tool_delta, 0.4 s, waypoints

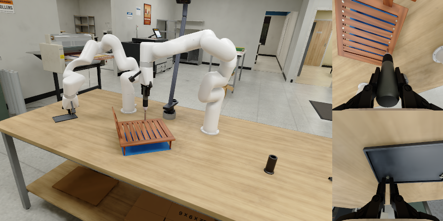R -666 613 1369, -21 93 31, -83 0 -56, 9. L -104 369 1171, -1 100 -1, -58 0 82, 32. Camera 646, 2 38 92, 100 -5 0

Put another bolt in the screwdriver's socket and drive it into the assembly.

R495498492507500517501 L500500499500500500468
